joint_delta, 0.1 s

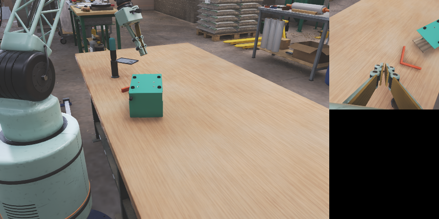R joints 9 40 92 -28 60 -50, 776 -256 158, -22 -37 -90, -84 54 -2, 5. Torso joints 15. Base. Camera -652 -447 538, 89 4 -46, 5 -100 0

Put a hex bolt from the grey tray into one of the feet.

R472496542407556567501
